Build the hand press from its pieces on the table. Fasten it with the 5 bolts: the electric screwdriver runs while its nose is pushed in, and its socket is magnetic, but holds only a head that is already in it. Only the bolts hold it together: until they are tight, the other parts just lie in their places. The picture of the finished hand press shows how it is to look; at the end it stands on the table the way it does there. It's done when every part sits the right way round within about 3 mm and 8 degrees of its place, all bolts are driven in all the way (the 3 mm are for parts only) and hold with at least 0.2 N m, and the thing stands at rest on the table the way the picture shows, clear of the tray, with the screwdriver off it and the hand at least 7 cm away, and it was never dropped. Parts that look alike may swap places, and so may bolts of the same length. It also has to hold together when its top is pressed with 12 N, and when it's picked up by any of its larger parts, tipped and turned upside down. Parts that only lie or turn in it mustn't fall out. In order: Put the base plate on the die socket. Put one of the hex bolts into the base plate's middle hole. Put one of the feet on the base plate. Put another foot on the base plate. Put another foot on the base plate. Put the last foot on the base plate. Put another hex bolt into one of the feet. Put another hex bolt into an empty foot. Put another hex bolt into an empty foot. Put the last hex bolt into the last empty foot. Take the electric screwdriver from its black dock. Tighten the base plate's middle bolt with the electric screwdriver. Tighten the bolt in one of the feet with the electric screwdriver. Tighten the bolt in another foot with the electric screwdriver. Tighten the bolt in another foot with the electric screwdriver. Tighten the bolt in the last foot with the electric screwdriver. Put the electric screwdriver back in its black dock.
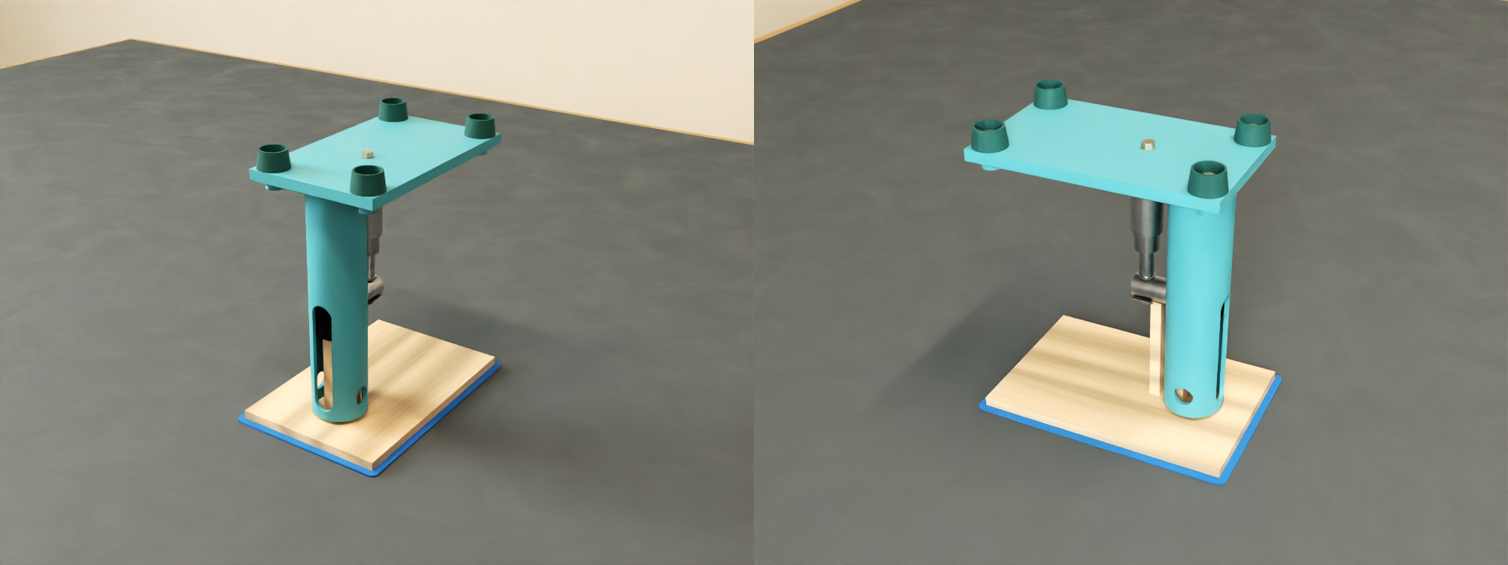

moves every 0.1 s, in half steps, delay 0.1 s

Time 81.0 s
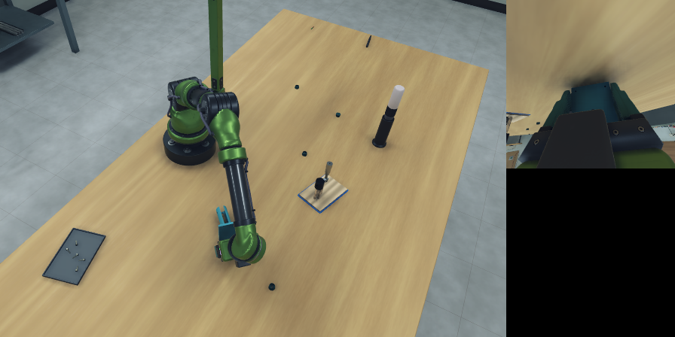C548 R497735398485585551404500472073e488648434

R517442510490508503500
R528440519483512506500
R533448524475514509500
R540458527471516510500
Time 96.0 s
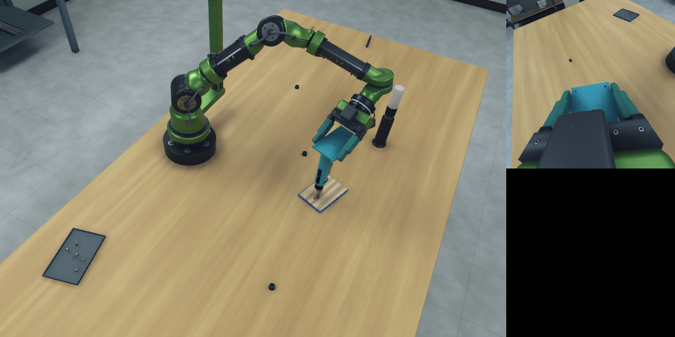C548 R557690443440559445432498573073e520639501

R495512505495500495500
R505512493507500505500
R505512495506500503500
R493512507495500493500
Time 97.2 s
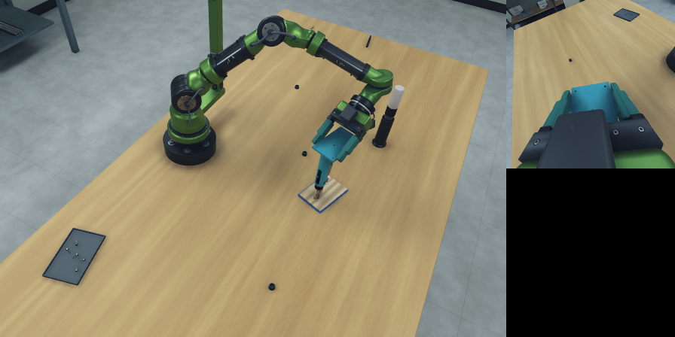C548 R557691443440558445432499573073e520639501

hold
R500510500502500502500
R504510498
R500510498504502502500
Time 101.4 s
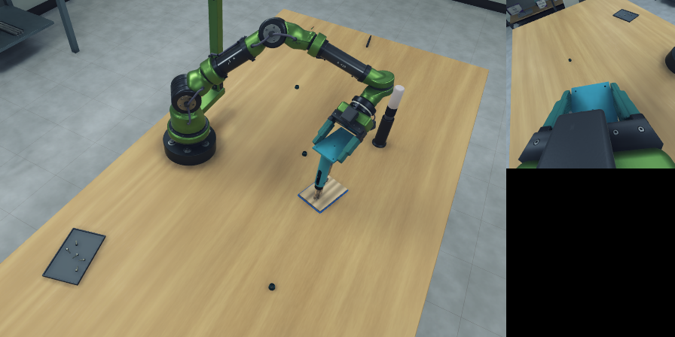C548 R557691443441558445432500573073e520639501

R493512509495500495500
R504514498506500503500
R505516495
R495514505500500496500
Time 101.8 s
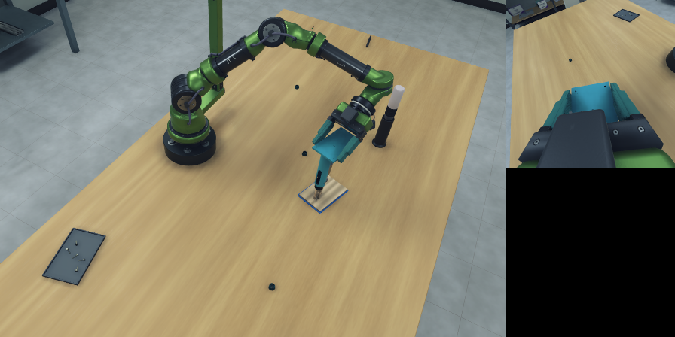C548 R557691443440558445432499573073e520639501

hold
R502514498504500502500
R505514495507502505500
R495514505500502496500
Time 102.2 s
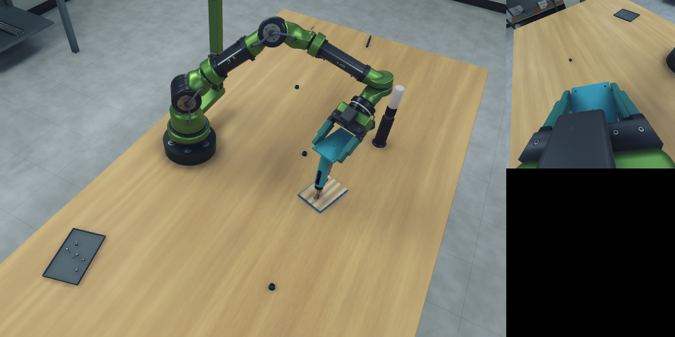C548 R557691443440558445432499573073e520640501

hold
R502514498504500502500
R503514496507500505500
R495516505500500496500
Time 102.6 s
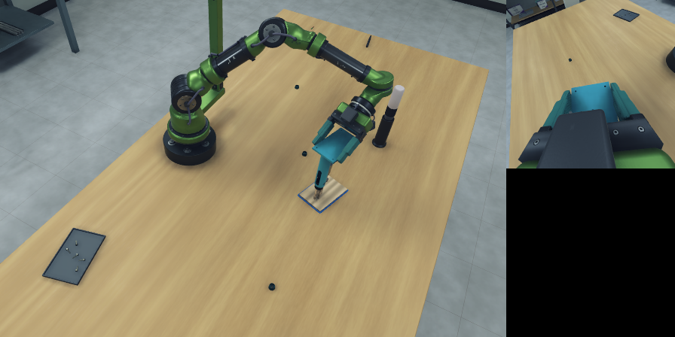C548 R557691443440558445432499573073e520640501

hold
R502516498504500502500
R503516496507502505500
R497516504500502496500
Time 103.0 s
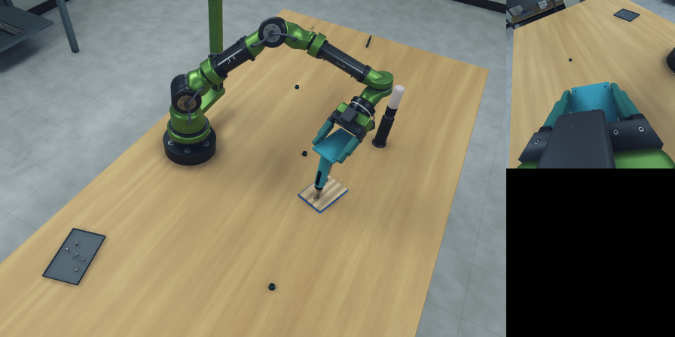C548 R557692443440558444431500573073e520640501

R493516507
R500516498504500502500
R502516496506500503500
R494516503500500496500
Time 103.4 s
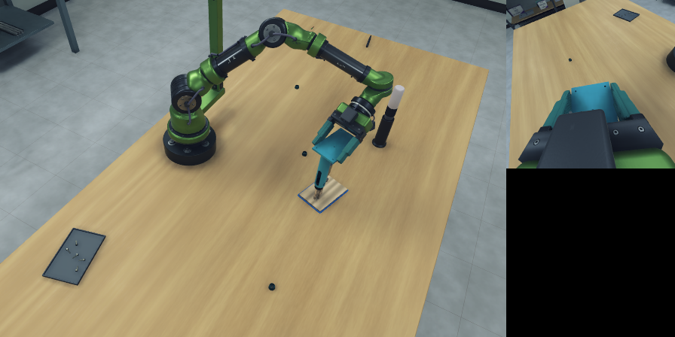C548 R557692443440558444432500573073e520639501

R493516505497500494500
R502516498504500502500
R503516496507502505500
R494516503500502496500
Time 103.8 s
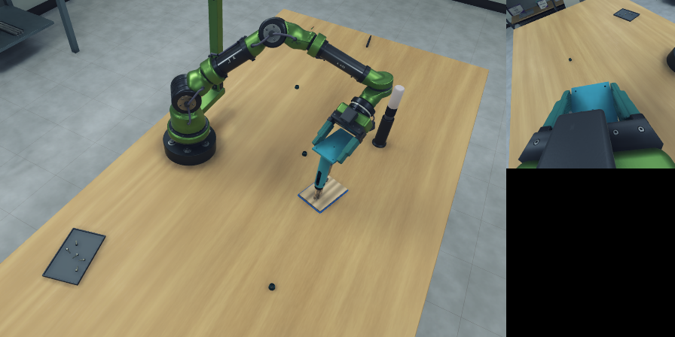C548 R557692443441558444432500573073e520639502

R491516505
R500516496504500502500
R503516496507500505500
R494516503498500496500
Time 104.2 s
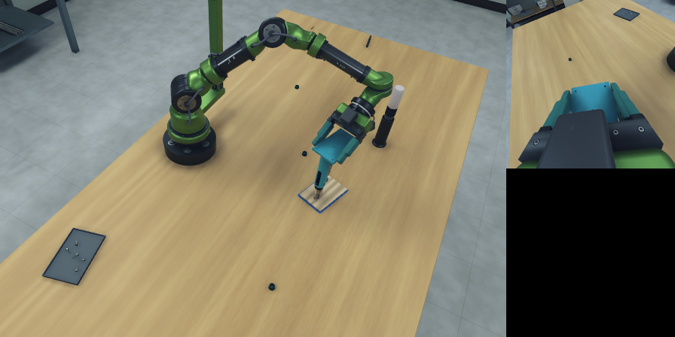C548 R557692443441558445432500573073e520640501

R493516507
R500516498504500503500
R503516496507502505500
R495518505500502496500
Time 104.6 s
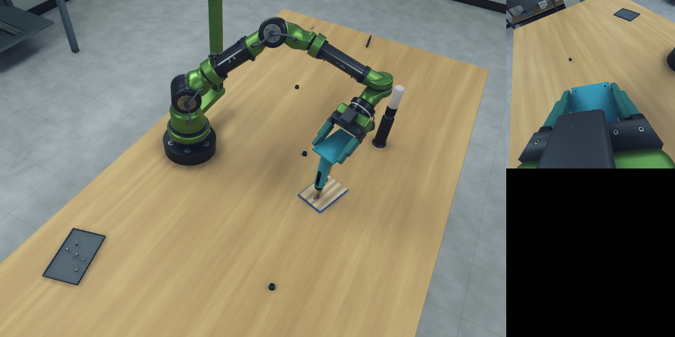C548 R557692443441558444432500573073e520640501

hold
R502518498506500501500
R503520496
R495520505500500496500
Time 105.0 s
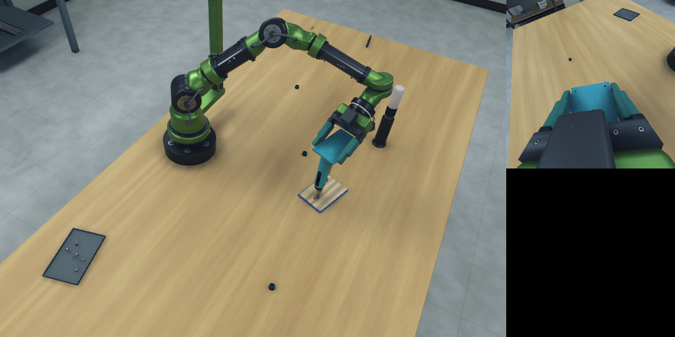C548 R557692443441558444432500573073e520639502

R493520507497500494500
R500518498504500502500
R503520496509502505500
R494520503500502496500
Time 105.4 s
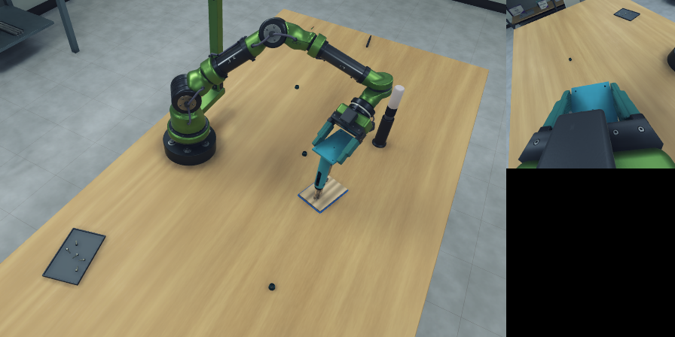C548 R557693443440558444432500573073e521640501

hold
R500520498506500501500
R503520496
R495520505500502496500
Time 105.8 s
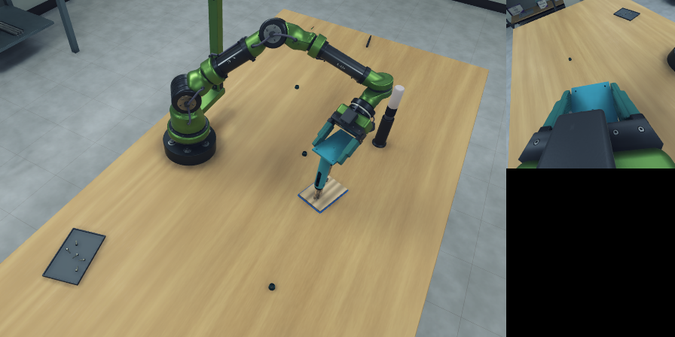C548 R557693443441558444432500573073e521640501

R491520507497500494500
R500520498504500502500
R503520494509500505500
R494520503500502496500
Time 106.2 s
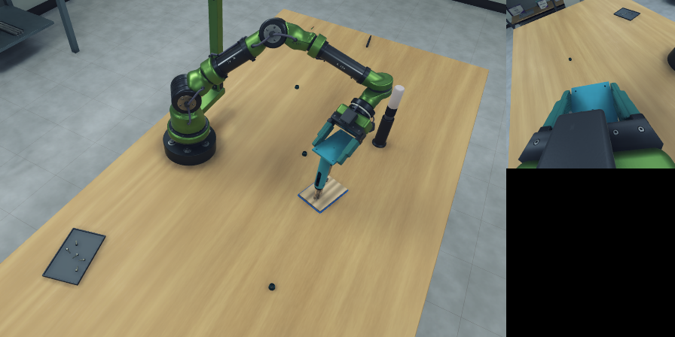C548 R557693443440558444432500573073e521640501

hold
R500520496504500502500
R501520494507500505500
R494518503500500496500
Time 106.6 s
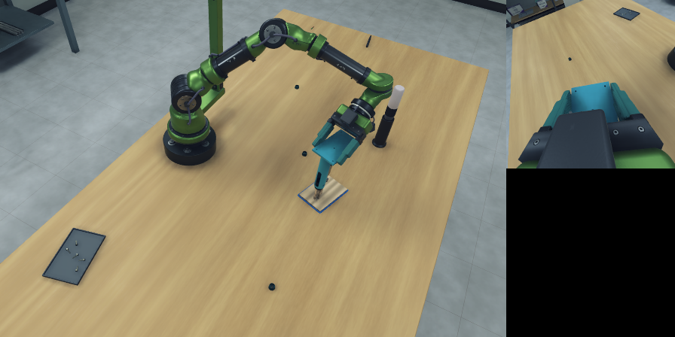C548 R557693443440558445432500573073e521640501

R493518505497500494500
R500520496504500502500
R503520494507502505500
R494520503500502496500
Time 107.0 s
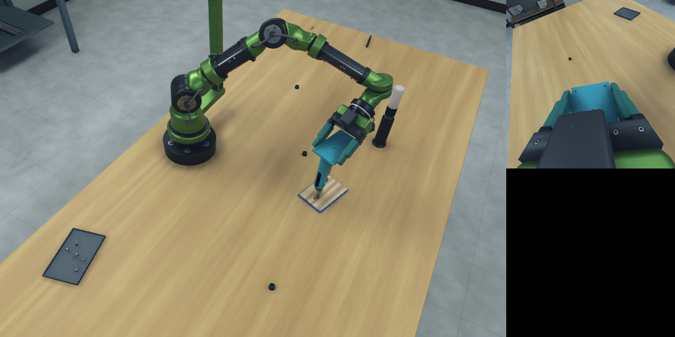C548 R557693443440558444432500573073e521640501

R491522505
R500520498504500502500
R502520496
R494520503500502496500
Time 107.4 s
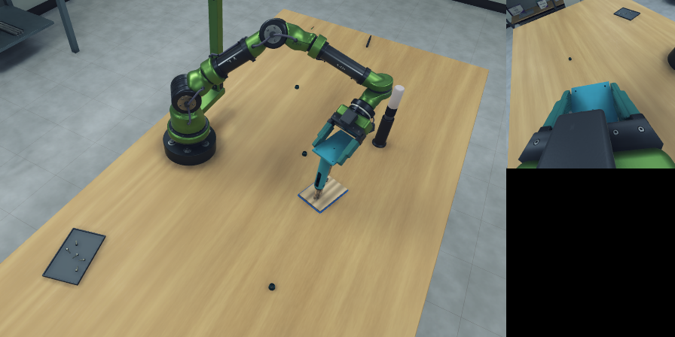C548 R557693443441558444431500573073e521640502

R489520507497502492500
R494520503500500498500
R498520498504502502500
hold
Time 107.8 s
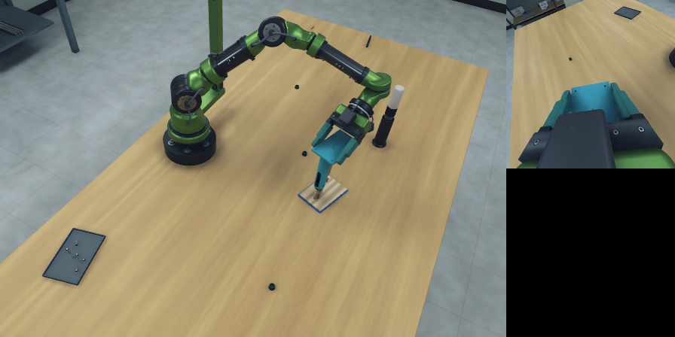C548 R557693443441558443431502573073e520639502

R498520498
hold
hold
R496520500
hold
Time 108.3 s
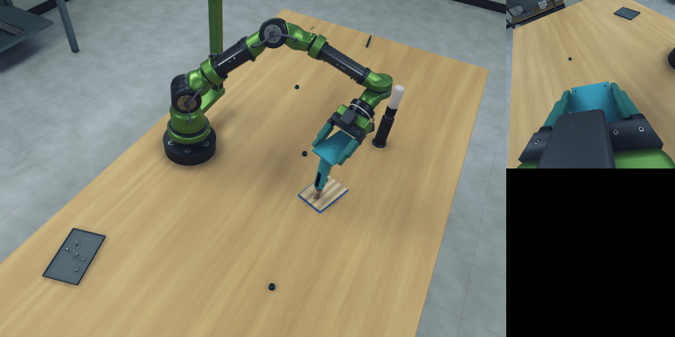C548 R557694443441558444432501573073e520640502

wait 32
R498520498504500500500
R500520498506500503500
R498518500504500502500
R491518507497500494500
hold
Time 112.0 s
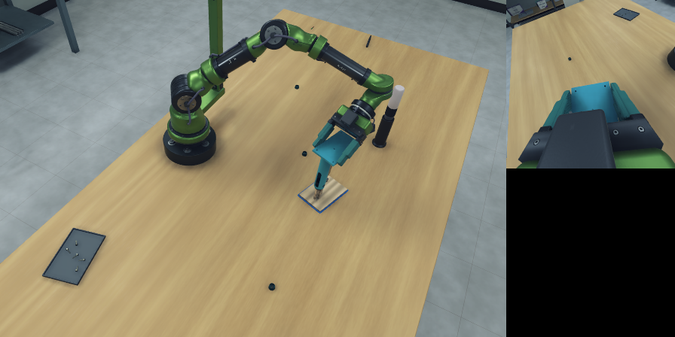C548 R557694443441558444432501573073e520639502

R500518498506502503500
R503518496509502507500
R495516505500502498500
R491516507497500494500
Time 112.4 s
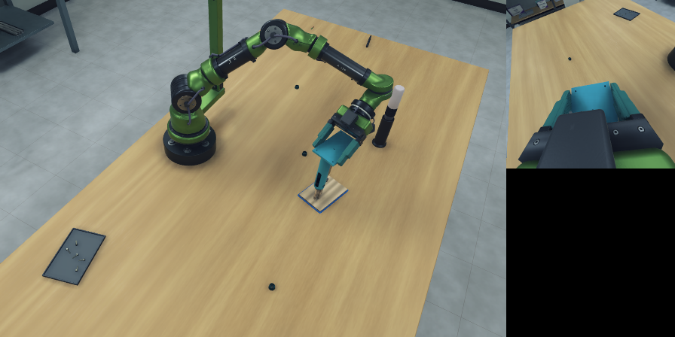C548 R557694443440557444432500573073e521640502

R498516498506500503500
R502516496
R495516505500500498500
R491518507498500496500
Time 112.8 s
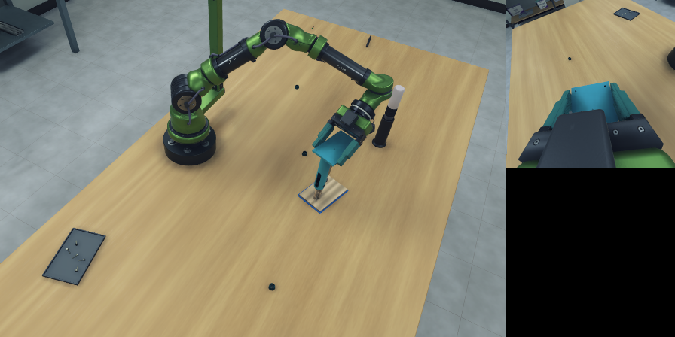C548 R557694443441558444432501573073e520640502

R498516498506500503500
R501516494
R494516503500502498500
R493516505498502496500
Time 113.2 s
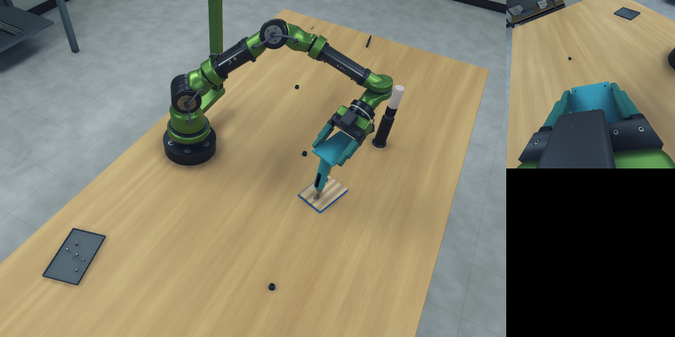C548 R557694443441558444431501573073e520640502

R500518498504502503500
R502518496507502505500
R495516505500500496500
R493516507497500494500
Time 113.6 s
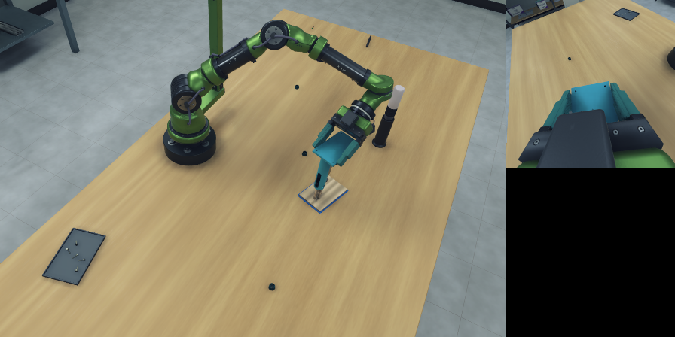C548 R557694443440558444432501573073e521640502

R500516498506500503500
R503516496
R495518505500500496500
R491518507
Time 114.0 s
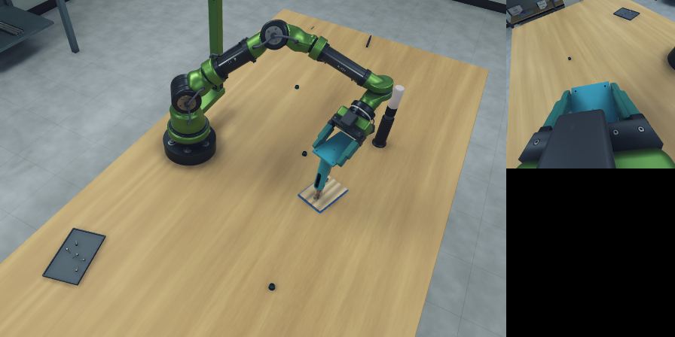C548 R557694443441558444432501573073e521640502

R500518500506500503500
R502518498
R493518505500502498500
R491518507
